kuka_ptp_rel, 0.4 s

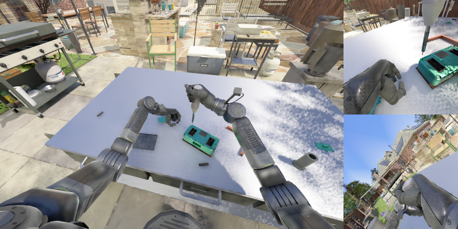R joints 45 11 -33 80 108 -40 17, 546 83 282, -30 95 5, 94 29 16, 0, tips 37 65 102, 20 35 72, 5 33 72, -9 28 69, -21 28 68. L joints 42 12 -12 66 56 -76 -14, 578 114 26, -25 -43 -87, -87 50 0, 0, tips 18 -36 107, 18 -58 108, 6 -43 74, -10 -40 66, -21 -39 59. Torso joints 267. Base. Head 14 42. Camera 106 20 598, 68 17 -71, 23 -97 -1

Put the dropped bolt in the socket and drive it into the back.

R: PTP_REL {A1 -1.55, A2 -0.88, A3 0.86, A4 -1.19, A5 0.90, A6 -0.79, A7 -3.15}
L: GRIP(0.0)
